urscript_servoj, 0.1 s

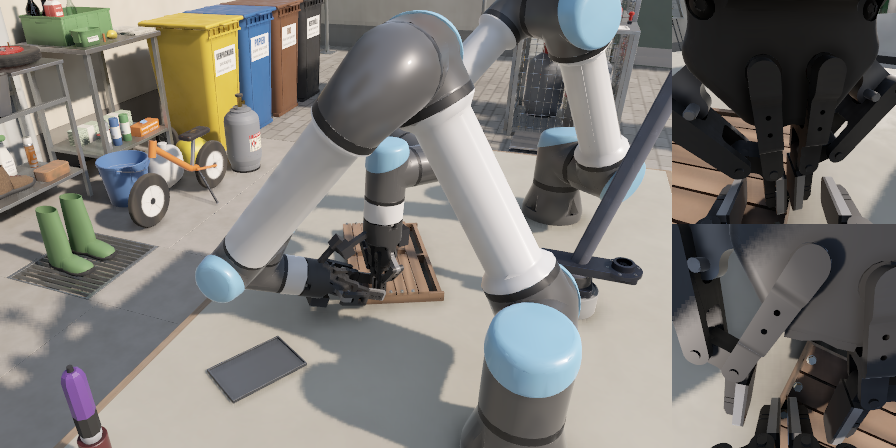R joints 49 29 101 131 90 -1, 361 132 812, 3 2 -100, 77 -63 1, 5. L joints 0 31 112 77 54 15, 378 143 807, -74 -58 -34, -62 79 0, 54. Camera 72 1046 1454, 34 -82 -47, -93 -38 -2
servoj([0.8599, 0.4977, 1.7597, 2.2948, 1.5776, -0.0246]) # right
rq_move(241) # right
servoj([0.0057, 0.5343, 1.9534, 1.3467, 0.9462, 0.2611]) # left
rq_move(93) # left

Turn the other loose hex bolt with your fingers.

servoj([0.8583, 0.5224, 1.7772, 2.3104, 1.5757, -0.0273]) # right
rq_move(255) # right
